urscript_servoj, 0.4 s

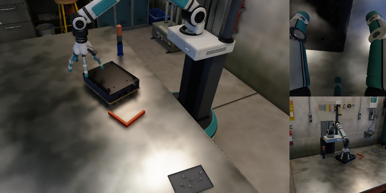R joints 2 49 70 0 61 29, 726 -23 120, 0 -1 -100, 86 -51 1, 158, tips 0 -90 147, 86 -28 147, 53 73 146, -53 73 147, -85 -28 147. Torso joints 623. Base. Camera 875 1030 773, -34 -68 -65, -91 42 2
servoj([0.0344, 0.8524, 1.2202, 0.0002, 1.0663, 0.4989])
rq_move(0)
set_thumb([0.000, -0.090, 0.147])
set_index([0.086, -0.028, 0.147])
set_middle([0.053, 0.073, 0.146])
set_ring([-0.053, 0.073, 0.147])
set_little([-0.085, -0.028, 0.147])
set_torso([0.623])
set_base([0.000, 0.000, 0.0000])

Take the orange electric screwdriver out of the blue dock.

servoj([0.0437, 0.7882, 1.2382, -0.0014, 1.1145, 0.5279])
set_index([0.086, -0.028, 0.146])
set_middle([0.053, 0.072, 0.146])
set_ring([-0.053, 0.073, 0.146])
set_little([-0.086, -0.028, 0.146])
